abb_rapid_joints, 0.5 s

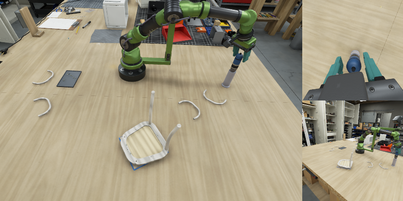R joints -52 45 48 65 -42 73 -49, 79 578 199, -18 33 -93, 87 50 1, 52. Camera 835 110 656, -68 1 -73, -2 100 3
MoveAbsJ [-51.9,45.3,47.5,65.1,-42.1,72.9,-48.9], vmax, fine, tool0;
g_MoveTo 51.9;

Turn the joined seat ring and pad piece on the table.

MoveAbsJ [-45.4,34.0,47.6,68.8,-40.1,80.5,-51.1], vmax, fine, tool0;
g_MoveTo 43.9;
